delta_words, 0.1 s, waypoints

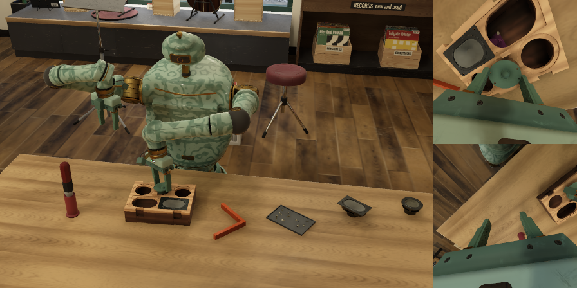R -400 847 1614, 0 100 0, 83 0 -56, 63. L -188 1007 1441, 9 99 -11, -64 14 76, 65. Base. Camera 1089, 0 50 87, 100 -1 0

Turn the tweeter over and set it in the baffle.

R right 1 L down 1 away 1 tipaway 1 tipleft 1 close 10 B500500500
